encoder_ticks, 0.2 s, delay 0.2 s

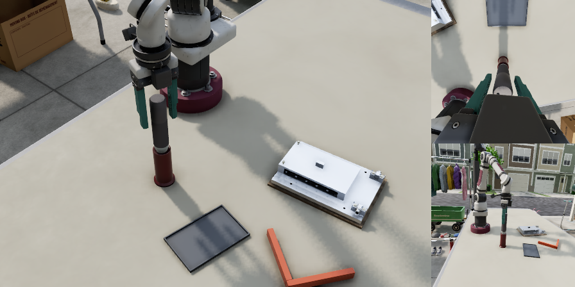R joints 60 10 119 -16 60 -56, 162 -276 186, 0 0 -100, -34 -94 0, 52. Camera 716 -785 821, -45 57 -69, 77 63 1
2726,2161,3398,1861,2730,1415,52

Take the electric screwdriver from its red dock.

2726,2176,3416,1874,2688,1427,52
